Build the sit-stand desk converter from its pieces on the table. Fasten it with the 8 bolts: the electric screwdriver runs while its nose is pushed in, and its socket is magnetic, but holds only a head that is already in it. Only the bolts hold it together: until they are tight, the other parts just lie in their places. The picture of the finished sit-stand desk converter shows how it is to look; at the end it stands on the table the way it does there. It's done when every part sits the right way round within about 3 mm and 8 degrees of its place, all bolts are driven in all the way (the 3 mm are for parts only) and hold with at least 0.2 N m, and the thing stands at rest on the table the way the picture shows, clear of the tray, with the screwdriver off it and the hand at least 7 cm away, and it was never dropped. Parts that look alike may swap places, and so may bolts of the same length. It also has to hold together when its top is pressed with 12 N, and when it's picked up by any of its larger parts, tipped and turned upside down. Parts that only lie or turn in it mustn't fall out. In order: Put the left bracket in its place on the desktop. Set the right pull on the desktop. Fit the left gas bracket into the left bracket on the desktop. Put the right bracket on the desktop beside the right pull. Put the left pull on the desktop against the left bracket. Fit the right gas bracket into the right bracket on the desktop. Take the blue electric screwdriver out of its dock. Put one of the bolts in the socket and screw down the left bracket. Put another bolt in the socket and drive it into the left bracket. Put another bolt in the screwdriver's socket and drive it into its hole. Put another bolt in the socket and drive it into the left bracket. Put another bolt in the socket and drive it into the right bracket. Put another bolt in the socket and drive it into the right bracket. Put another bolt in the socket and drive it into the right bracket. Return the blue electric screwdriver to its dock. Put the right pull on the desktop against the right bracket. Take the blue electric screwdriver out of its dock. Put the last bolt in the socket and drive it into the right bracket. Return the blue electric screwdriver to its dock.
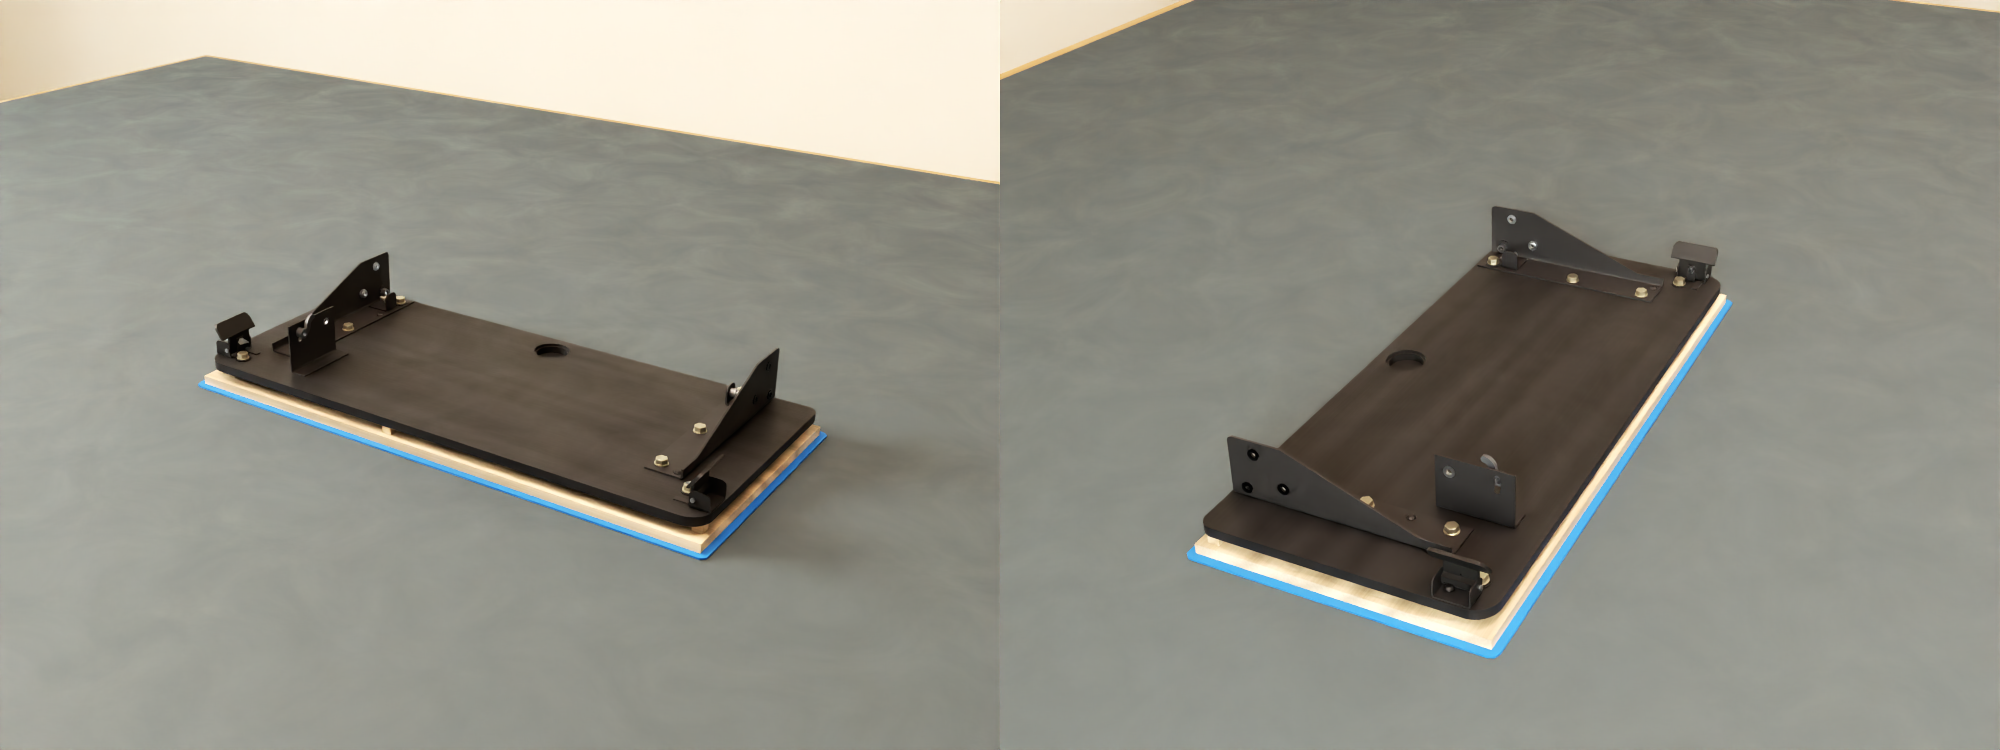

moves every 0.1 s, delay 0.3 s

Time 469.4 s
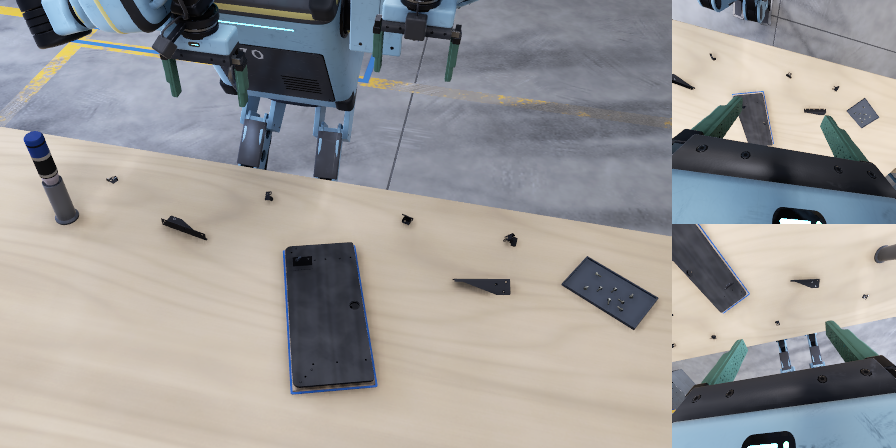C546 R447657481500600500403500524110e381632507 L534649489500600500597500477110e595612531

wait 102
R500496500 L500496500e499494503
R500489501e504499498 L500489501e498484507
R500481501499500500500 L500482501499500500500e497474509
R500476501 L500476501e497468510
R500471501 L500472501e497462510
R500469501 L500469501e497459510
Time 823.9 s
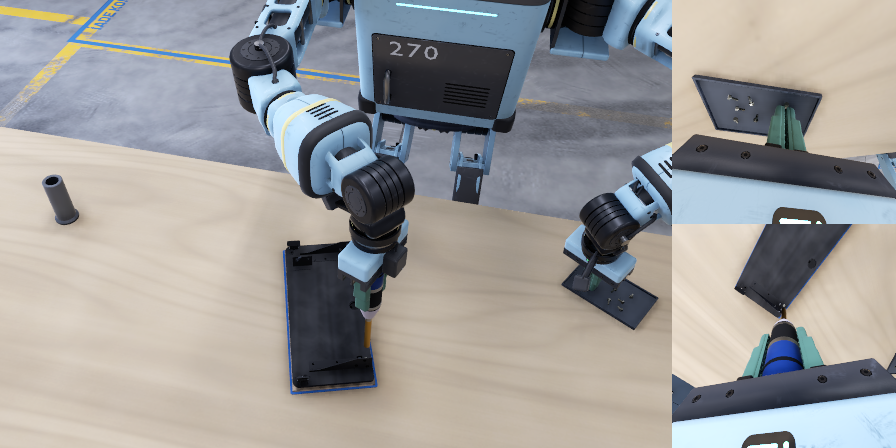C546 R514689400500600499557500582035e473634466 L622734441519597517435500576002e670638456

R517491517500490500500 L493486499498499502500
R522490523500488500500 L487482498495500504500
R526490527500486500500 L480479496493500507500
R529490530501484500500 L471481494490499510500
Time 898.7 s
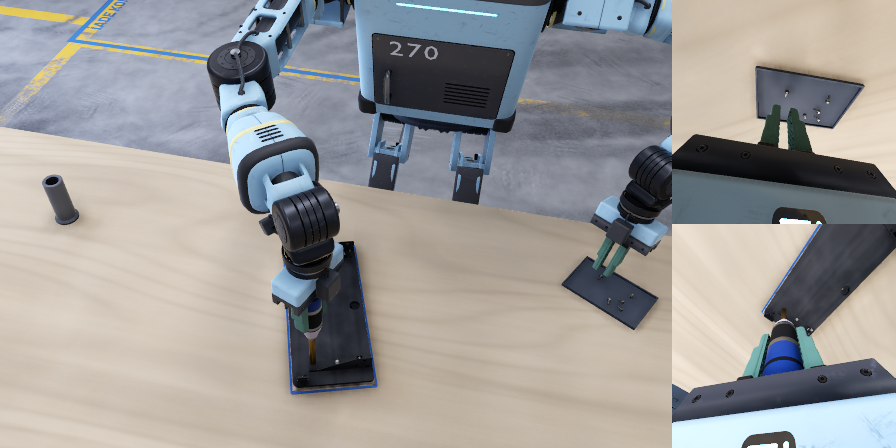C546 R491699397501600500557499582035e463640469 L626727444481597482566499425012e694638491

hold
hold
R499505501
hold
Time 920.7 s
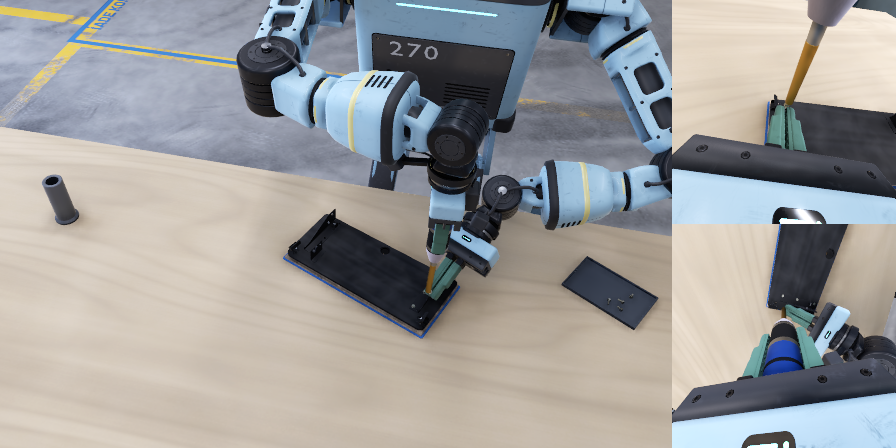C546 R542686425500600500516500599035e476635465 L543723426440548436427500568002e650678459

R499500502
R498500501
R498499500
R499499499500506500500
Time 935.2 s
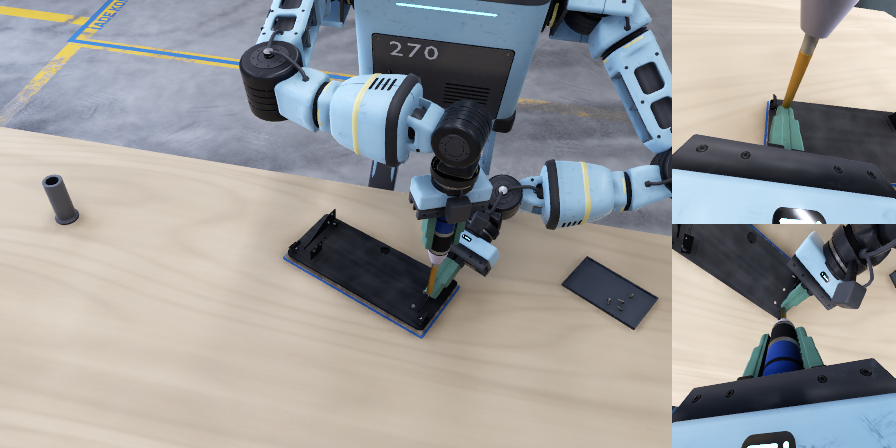C546 R543688426499600498598502522035e477637465 L543722427439549437428499569000e651677459

R500499500500500500500 L500499501
L500499501
hold
hold
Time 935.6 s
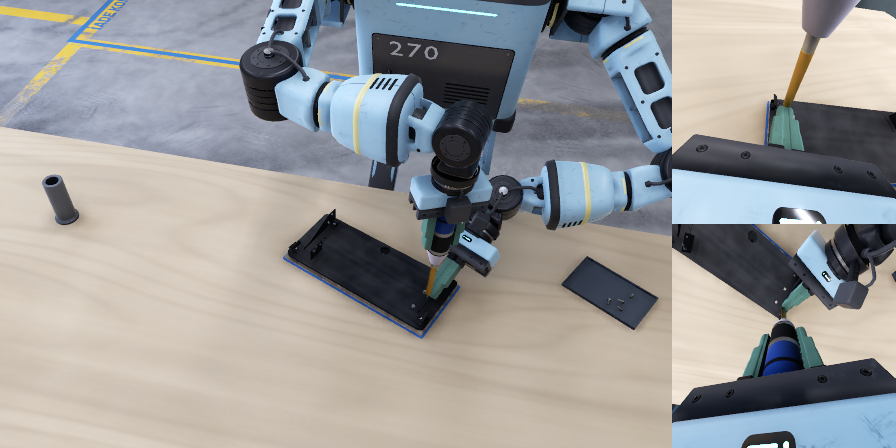C546 R543688425498600498598503522035e477637465 L543723426439548437428499569000e651678459

hold
hold
hold
hold
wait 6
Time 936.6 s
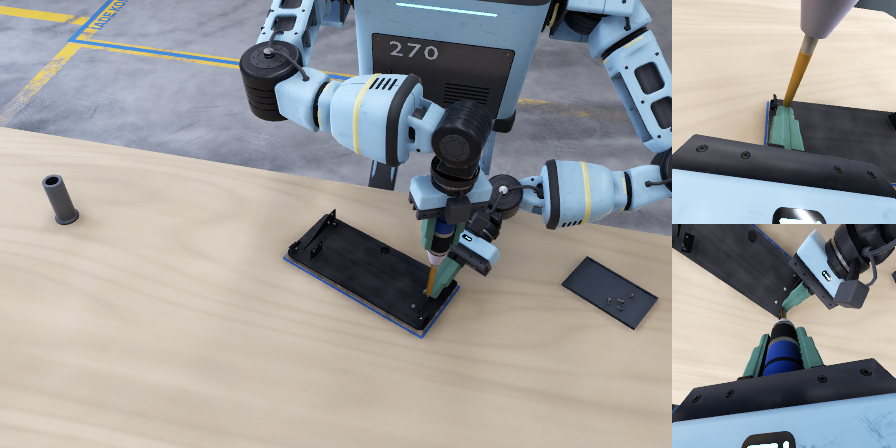C546 R543688425498600498598502521035e477637465 L543722427439548437428499569000e651678459

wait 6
L500500500500500500514
hold
hold
hold
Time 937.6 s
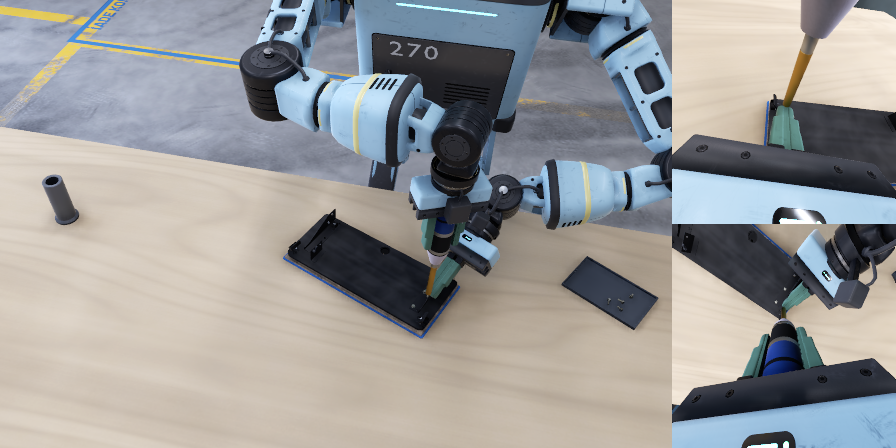C546 R543688425498600498598502521035e477637465 L543722427439548437428499569000e651678459

hold
R500497501 L502500503
R500495501 L504500505
R500492500 L505500505
R500490499 L504499505
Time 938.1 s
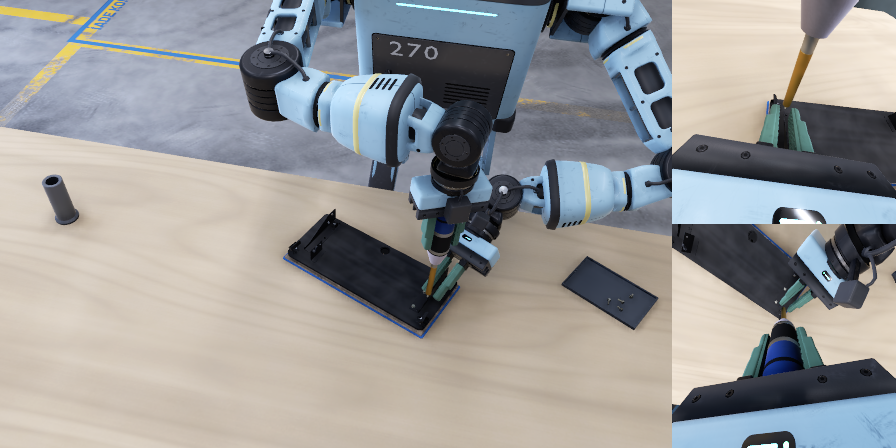C546 R543688425498600498598502522035e477637465 L543722427439548437428499569014e651678459

R500491499
R500494500 L501500501
hold
hold
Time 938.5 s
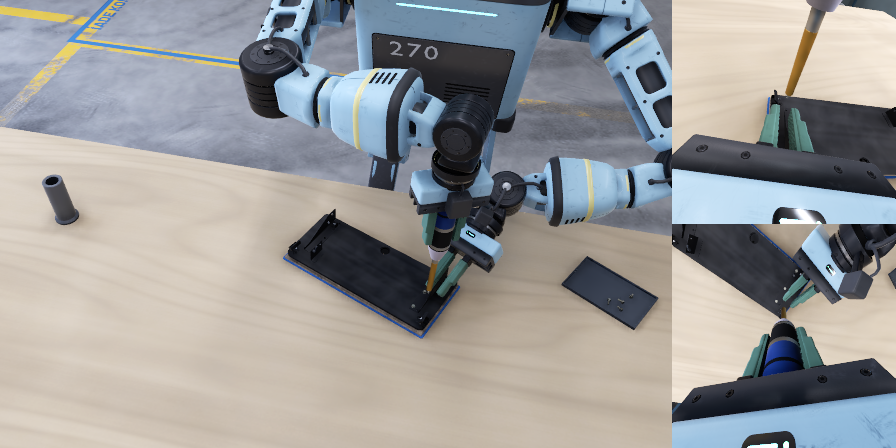C546 R543684425498600498598502521035e477635465 L545722429439548437428499569014e653677460

hold
hold
hold
hold
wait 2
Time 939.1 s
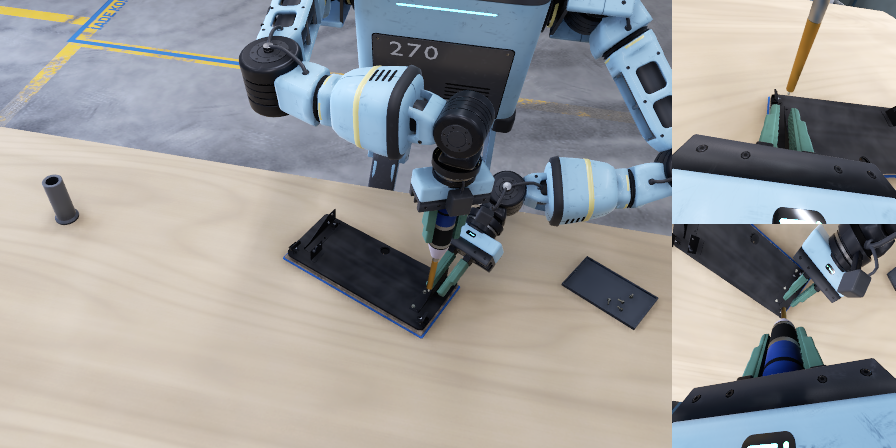C546 R543684425498600498598502522035e477635465 L545722429439548437428499569014e653677460

hold
hold
hold
hold
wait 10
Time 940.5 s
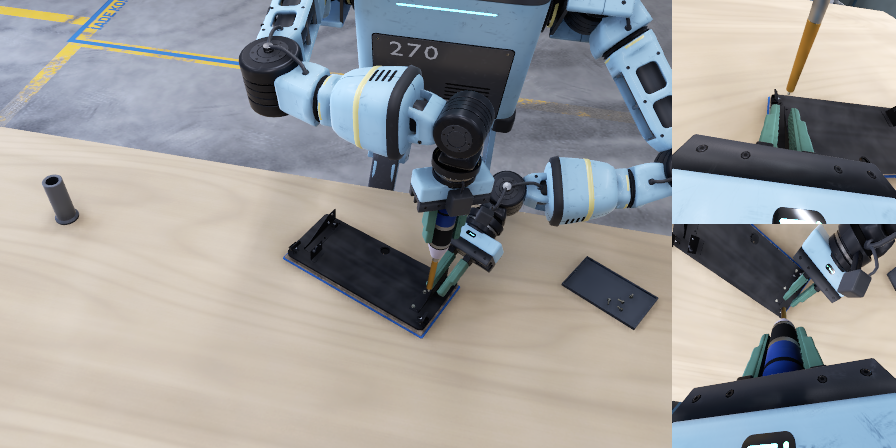C546 R543684425498600498598502521035e477635465 L545722429439548437428499569014e653677460

hold
hold
hold
hold
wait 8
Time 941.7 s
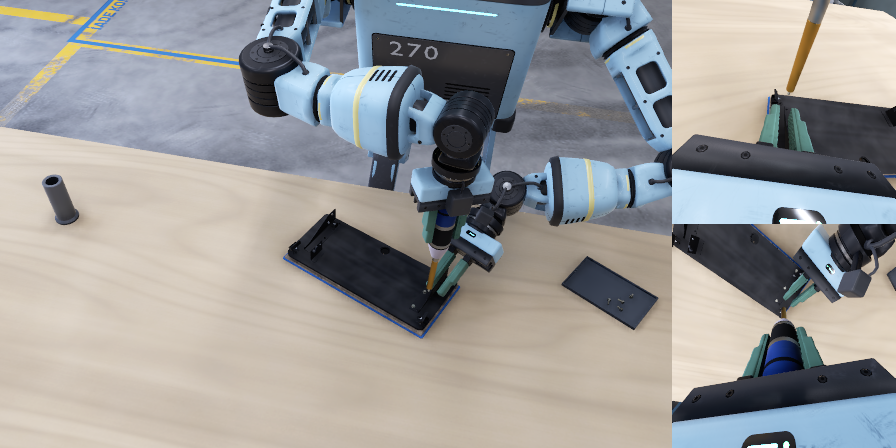C546 R543684425498600498598502522035e477635465 L545722429439548437428499569014e653677460

hold
hold
hold
hold
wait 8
